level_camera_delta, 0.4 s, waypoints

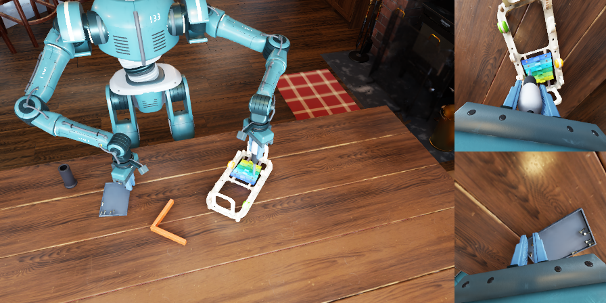R -331 1043 822, 0 100 0, -27 0 -96, 12. L 122 910 873, 1 100 -1, -55 1 84, 34. Base. Camera 1074, 2 72 69, 100 -2 0

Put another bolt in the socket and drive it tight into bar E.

R501500500 L502498500500500500466 B500500500
